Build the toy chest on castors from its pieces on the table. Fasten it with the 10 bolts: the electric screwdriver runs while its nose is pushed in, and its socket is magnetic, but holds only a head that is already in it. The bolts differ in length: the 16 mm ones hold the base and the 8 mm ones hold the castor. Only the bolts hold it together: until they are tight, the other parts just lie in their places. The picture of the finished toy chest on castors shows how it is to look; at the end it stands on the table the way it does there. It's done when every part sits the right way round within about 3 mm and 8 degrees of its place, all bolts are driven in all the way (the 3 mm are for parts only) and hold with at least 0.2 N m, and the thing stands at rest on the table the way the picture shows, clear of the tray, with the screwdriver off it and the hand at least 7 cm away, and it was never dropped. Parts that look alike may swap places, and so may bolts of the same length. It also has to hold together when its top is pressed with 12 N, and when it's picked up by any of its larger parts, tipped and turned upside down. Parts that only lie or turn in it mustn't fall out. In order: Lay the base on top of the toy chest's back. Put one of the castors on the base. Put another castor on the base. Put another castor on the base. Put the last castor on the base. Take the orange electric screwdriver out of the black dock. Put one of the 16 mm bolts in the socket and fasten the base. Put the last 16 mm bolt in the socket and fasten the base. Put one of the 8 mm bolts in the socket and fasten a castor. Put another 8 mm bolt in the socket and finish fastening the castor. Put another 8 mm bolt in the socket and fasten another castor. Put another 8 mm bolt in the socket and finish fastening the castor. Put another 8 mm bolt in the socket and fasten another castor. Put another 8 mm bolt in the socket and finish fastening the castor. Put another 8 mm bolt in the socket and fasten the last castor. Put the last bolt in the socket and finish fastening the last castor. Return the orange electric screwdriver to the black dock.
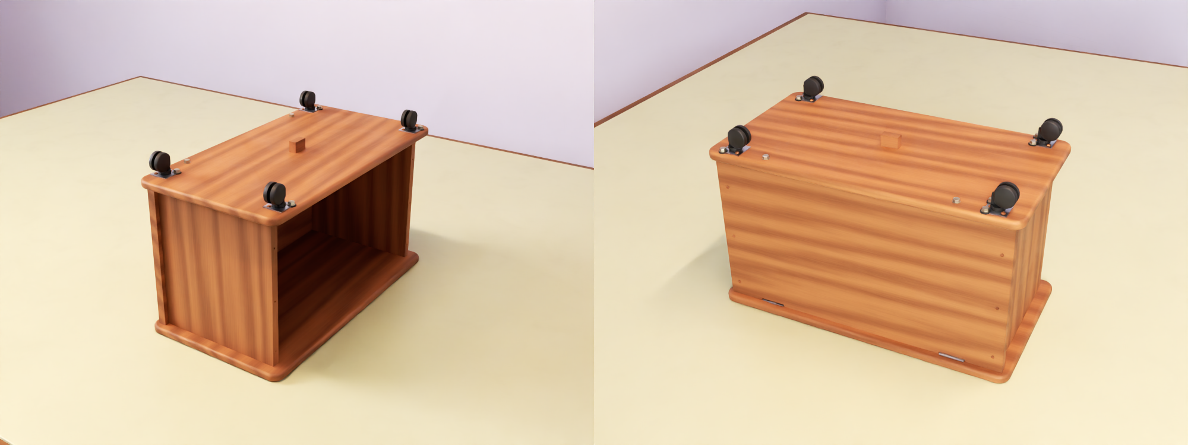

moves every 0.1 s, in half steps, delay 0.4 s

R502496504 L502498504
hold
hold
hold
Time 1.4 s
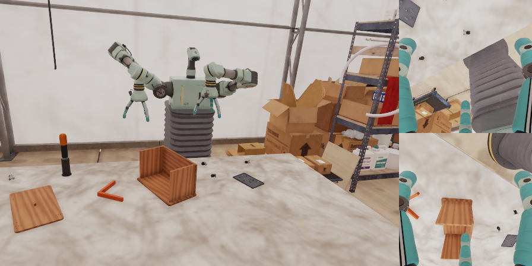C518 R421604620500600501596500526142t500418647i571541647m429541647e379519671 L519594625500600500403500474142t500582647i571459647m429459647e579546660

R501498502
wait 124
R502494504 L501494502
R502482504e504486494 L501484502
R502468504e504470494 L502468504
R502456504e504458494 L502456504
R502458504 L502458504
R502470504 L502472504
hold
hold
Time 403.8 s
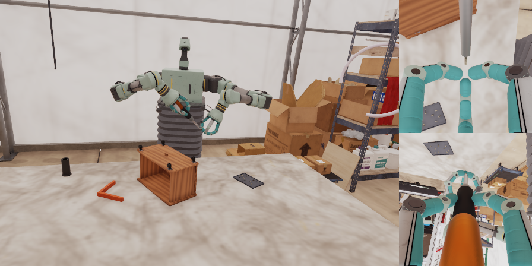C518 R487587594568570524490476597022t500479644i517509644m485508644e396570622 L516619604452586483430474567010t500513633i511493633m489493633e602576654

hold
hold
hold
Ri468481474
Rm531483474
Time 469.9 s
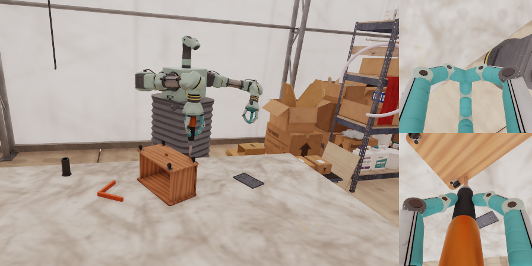C518 R498601548499600497543503590023t500479645i516510643m483509644e436549581 L590620676482586452404474490000t500505632i504497632m494497632e607573773

R490546496
hold
R490548496
R488548496
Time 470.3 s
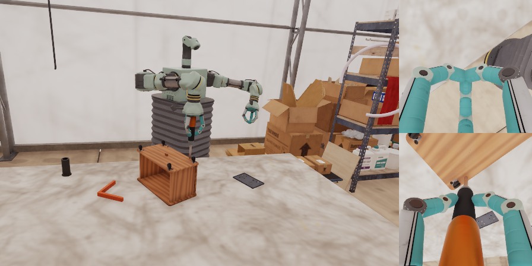C518 R498601548499600497543503590022t500480644i516510643m484509644e436550581 L590620676482586452404474490000t500505632i504497632m494497632e607573773

hold
hold
hold
hold
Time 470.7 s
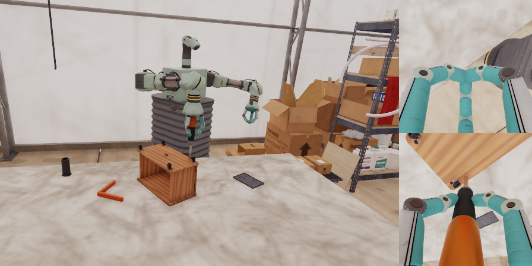C518 R498601548499600498543502590022t500480644i516510643m484509644e436550581 L590620676482586452404474490000t500505632i504497632m494497632e607573773

hold
hold
hold
hold
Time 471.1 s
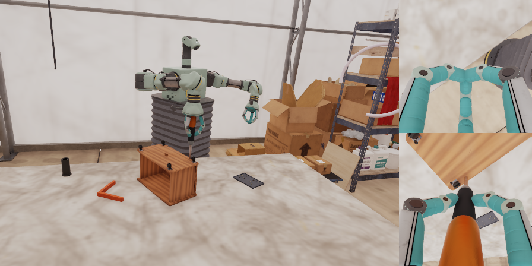C518 R498601548499600497543503590022t500480644i516510643m484509644e436550581 L590620676482586452404474490000t500505632i504497632m494497632e607573773

hold
hold
hold
R488546496
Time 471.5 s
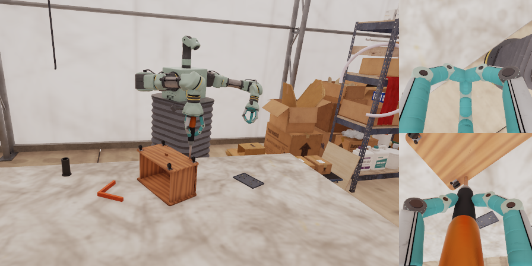C518 R498601548499600497543503590022t500480644i516510643m484509644e436550581 L590620676482586452404474490000t500505632i504497632m494497632e607573773

hold
hold
R490546498
hold
